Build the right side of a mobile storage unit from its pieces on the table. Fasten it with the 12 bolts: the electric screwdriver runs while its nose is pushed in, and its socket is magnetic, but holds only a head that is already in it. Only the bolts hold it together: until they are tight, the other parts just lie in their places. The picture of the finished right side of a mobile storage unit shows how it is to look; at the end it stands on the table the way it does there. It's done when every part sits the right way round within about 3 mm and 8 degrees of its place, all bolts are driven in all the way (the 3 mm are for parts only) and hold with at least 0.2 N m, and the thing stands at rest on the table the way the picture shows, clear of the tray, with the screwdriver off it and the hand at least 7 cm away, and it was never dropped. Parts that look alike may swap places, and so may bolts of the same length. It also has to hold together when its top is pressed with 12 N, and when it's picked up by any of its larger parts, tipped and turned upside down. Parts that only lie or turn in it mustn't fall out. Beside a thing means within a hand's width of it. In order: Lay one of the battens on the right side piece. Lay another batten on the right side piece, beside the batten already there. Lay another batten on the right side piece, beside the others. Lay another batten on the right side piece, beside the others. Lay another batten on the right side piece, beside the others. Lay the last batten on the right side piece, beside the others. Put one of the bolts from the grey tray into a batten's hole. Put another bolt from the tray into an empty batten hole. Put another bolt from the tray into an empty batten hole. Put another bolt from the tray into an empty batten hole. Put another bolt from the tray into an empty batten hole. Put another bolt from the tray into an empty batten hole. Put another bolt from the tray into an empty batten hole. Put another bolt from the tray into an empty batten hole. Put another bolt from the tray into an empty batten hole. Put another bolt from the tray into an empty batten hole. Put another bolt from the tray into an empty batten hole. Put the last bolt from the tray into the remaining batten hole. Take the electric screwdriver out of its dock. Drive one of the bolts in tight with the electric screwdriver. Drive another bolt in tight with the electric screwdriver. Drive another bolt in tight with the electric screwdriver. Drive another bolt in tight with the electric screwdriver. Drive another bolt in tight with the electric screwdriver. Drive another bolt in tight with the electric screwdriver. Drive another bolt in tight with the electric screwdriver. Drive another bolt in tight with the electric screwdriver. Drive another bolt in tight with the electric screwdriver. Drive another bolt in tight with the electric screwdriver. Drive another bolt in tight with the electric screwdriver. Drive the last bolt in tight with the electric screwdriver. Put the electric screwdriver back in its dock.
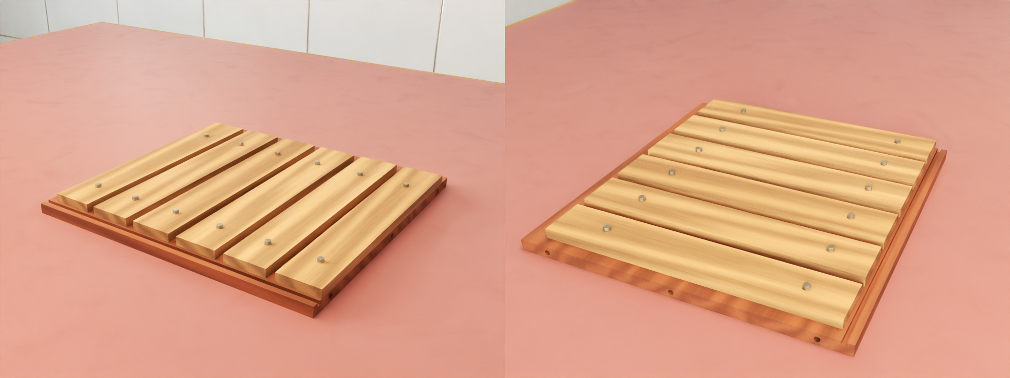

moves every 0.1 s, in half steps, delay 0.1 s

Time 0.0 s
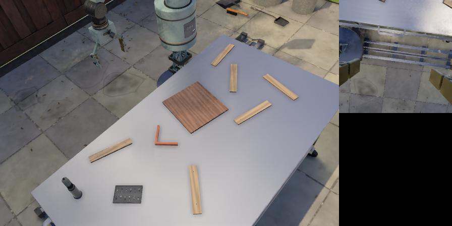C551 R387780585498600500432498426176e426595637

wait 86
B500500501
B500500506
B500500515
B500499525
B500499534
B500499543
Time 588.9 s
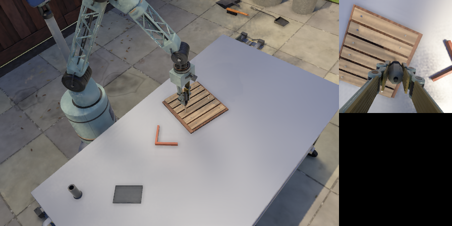C551 R492817528498600499435498424031e414641544

hold
hold
hold
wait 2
R498504501
R498496501
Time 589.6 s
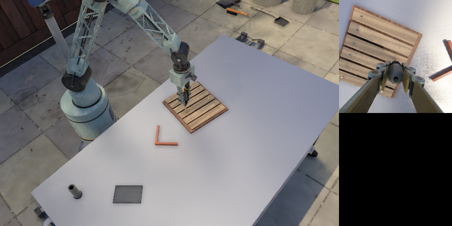C551 R492817528498600499435498424031e414641544

R498488501
R498486501
R490476515
R480470531
R472478541
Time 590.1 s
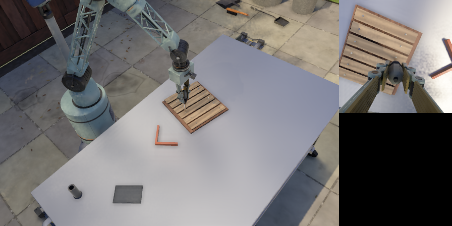C551 R491814530498600499435498424031e412640545

R472492541
R476502534
R483508521
R492508509
hold
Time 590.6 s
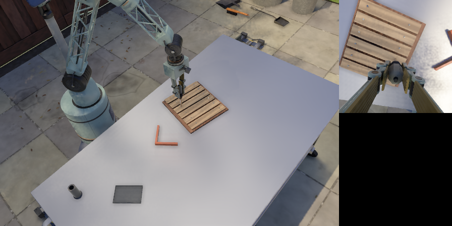C551 R485813539499600499435498424031e406636550

hold
hold
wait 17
R498502501
R501506502
R501510502
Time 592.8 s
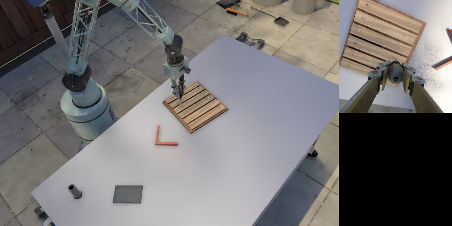C551 R485813539498600499435498424031e407637550

R500510500
R500510500
R500510500
R500508500
hold
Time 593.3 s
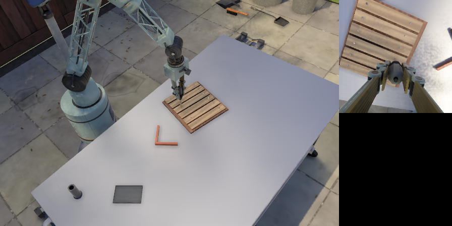C551 R485815539498600499435498424031e408637550

hold
R500508500
hold
hold
R499506498
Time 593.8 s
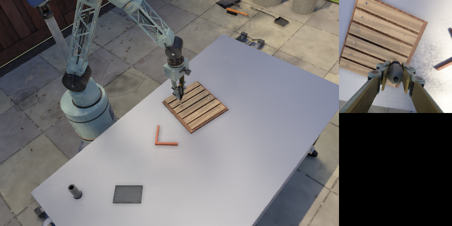C551 R485816539498600500435498424031e409638549

R498508499
hold
R500508500
hold
hold
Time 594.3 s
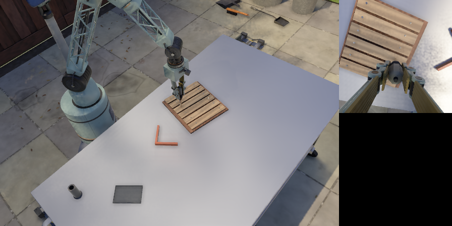C551 R485816539499600500435499424031e409638549

hold
hold
R500508500
hold
hold
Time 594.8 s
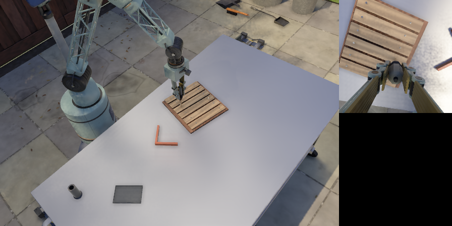C551 R485816539498600500435498424031e409638549

R498508499
hold
hold
R500508500
hold
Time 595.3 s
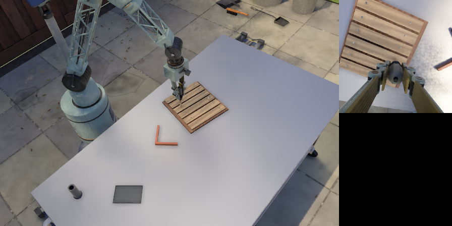C551 R485817539499600500435499424031e409638549

R500510500
hold
hold
R500508500
hold
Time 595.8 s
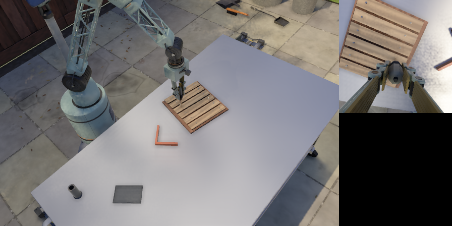C551 R485817539498600500435499424031e409638549

hold
R499508498
hold
hold
R500510500
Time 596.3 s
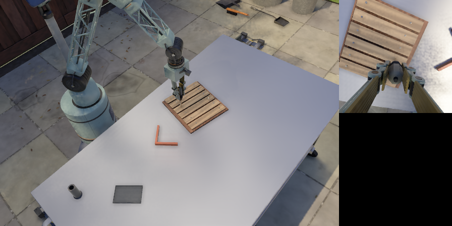C551 R485817539498600500435499424031e409638549

hold
R500508500
hold
hold
hold
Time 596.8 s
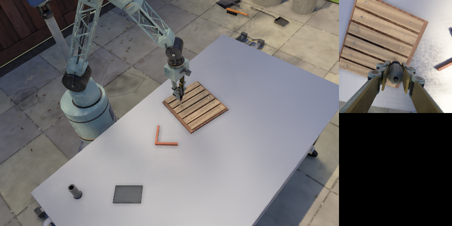C551 R485817539498600500435498424031e410638549

R499508498
hold
hold
R498508501
hold
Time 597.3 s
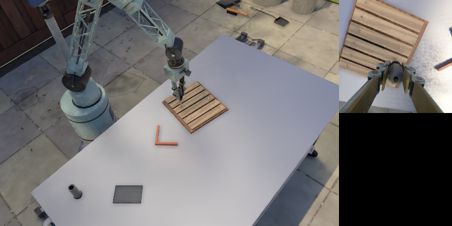C551 R485817539498600500435499424031e410638549

R500508500
hold
hold
R500510500
hold
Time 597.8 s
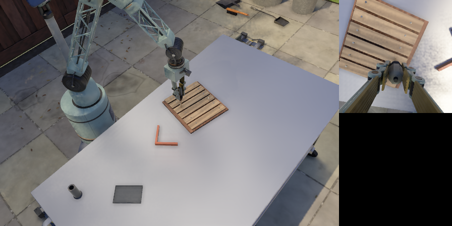C551 R485817539498600500435498424031e410638549

hold
R499508498
hold
hold
R500510500
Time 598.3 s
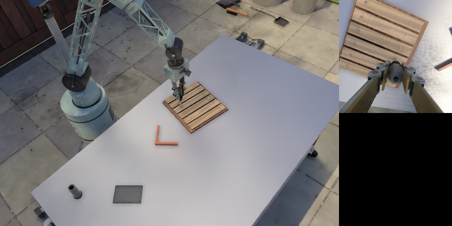C551 R485817539498600500435499424031e410638549

hold
hold
hold
R499508498
hold
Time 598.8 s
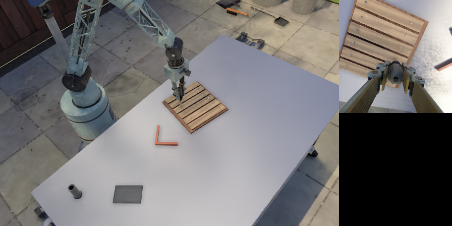C551 R485817539498600500435499424031e410638549

R499510498
R500510500
hold
hold
hold
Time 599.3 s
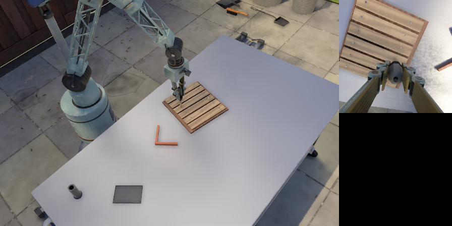C551 R485817539498600499435498424031e410638549

hold
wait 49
R499508498
R499500498
R500492500
R500486500
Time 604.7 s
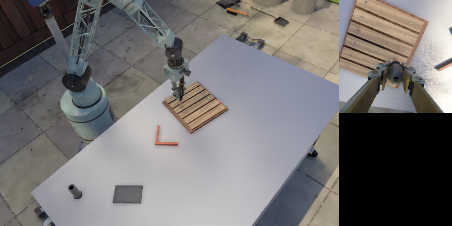C551 R485817539498600500435499424030e409638549

R497484505
R487472518
R474470534
R467480543
R470494542500500500500
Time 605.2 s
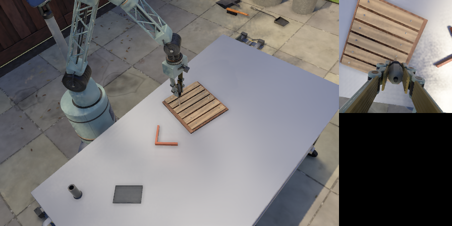C551 R482812542499600499435498424030e404635552

R478508531
R487512520
hold
hold
R499498498500500500500
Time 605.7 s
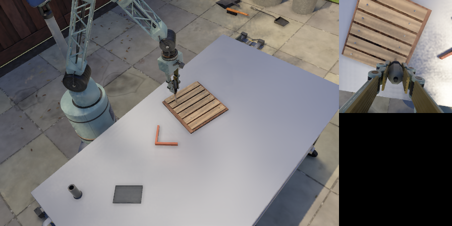C551 R477813550499600498435498424030e401634555

hold
hold
hold
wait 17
R502498501
hold
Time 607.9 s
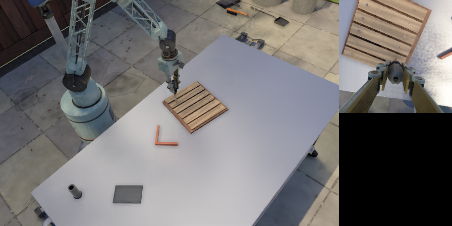C551 R477813550499600498435498424030e401634555

hold
hold
hold
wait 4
R501502502
R501506502
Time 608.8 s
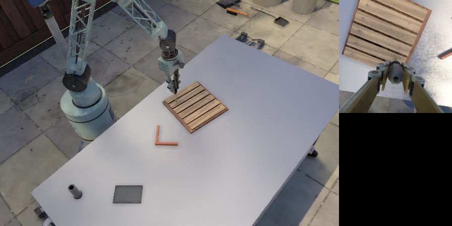C551 R478813550499600498435498424030e402634555

R500510500
R500510500
R500508500
R500510500
hold
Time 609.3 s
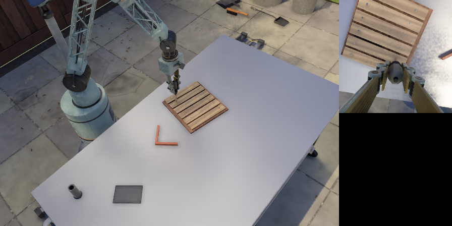C551 R478815550499600498435498424030e403635556

hold
hold
R500506500
R500508500
hold
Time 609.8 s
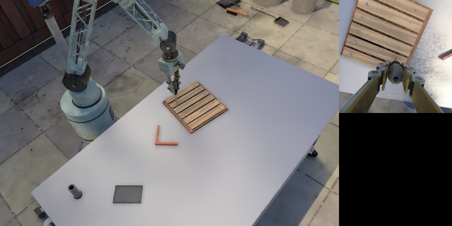C551 R478816550499600498435498424030e404635556

hold
R500506500
R500508500
hold
hold
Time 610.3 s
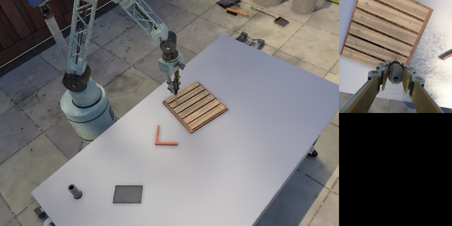C551 R478816550498600498435498424030e404635555

hold
R500508500
hold
hold
hold
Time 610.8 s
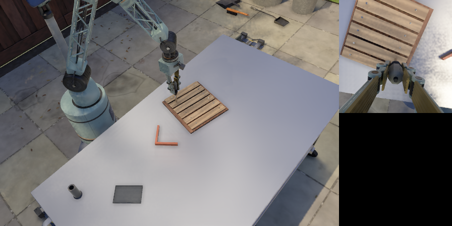C551 R478816550498600498435498424030e404635555

R500508500
hold
hold
hold
R500508500
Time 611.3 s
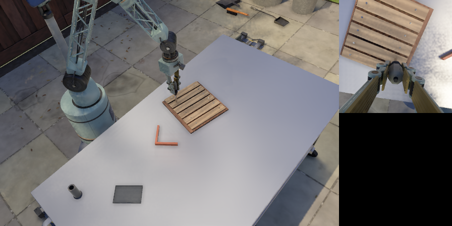C551 R478816550499600498435498424030e404635555

hold
hold
R500508500
hold
hold
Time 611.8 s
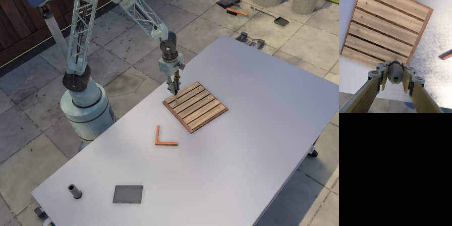C551 R478816550499600498435498424030e404635555

hold
R500508500
hold
hold
hold
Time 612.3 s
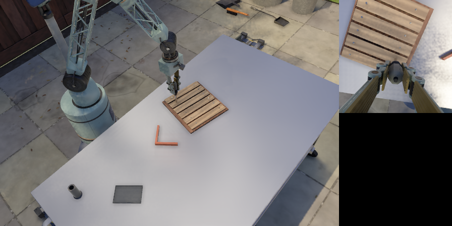C551 R478817550499600498435498424030e404635555

R500508500
hold
hold
R500508500
hold
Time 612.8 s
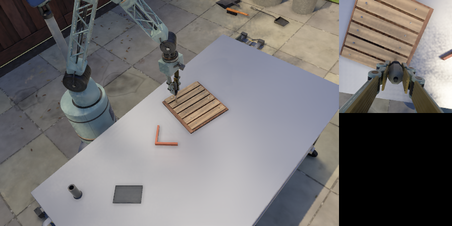C551 R478817550499600498435498424030e405635555

hold
R500508500
hold
R500508500
hold
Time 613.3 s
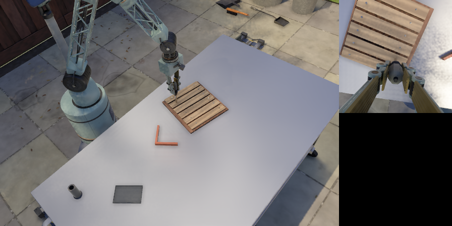C551 R478817550499600498435498424030e405635555

R500508500
hold
R500508500
hold
hold
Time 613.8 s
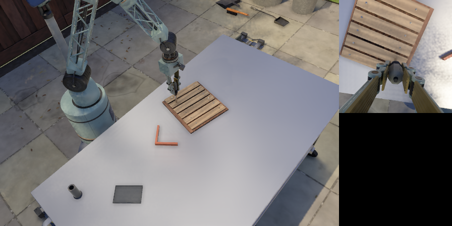C551 R478817550499600498435498424030e405635555

hold
R500508500
hold
hold
hold
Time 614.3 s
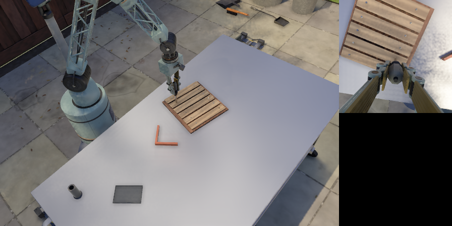C551 R478817550499600498435498424030e405635555

R500508500
hold
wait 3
R500510500
hold
R500508500
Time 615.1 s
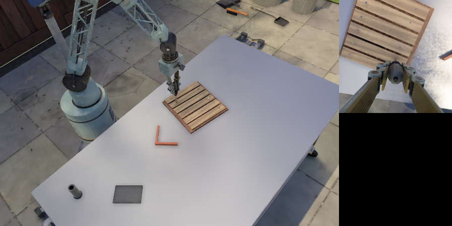C551 R478817550499600498435498424030e405636555

hold
hold
hold
hold
hold
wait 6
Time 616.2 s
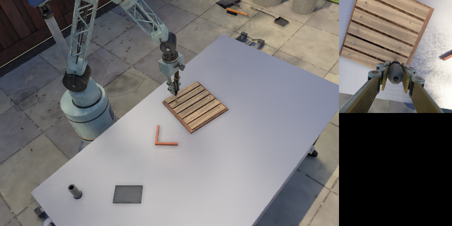C551 R478817550499600498435498424030e405636555

R501502502
R501494502
R501486502
R498482501
R489474513
R479472529
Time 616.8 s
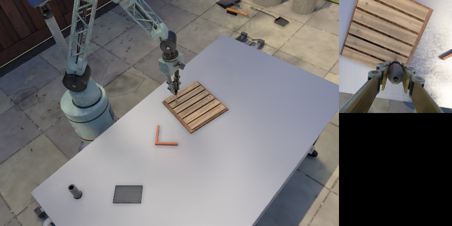C551 R478815550499600498435498424030e403635556

R472480541
R470490542
R474502534502500501500
R484508523
R491506511
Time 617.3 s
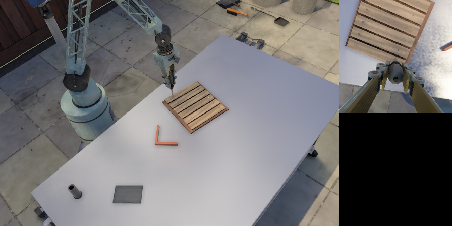C551 R472812559500600497435498424030e396631560

R497502503
hold
hold
hold
hold
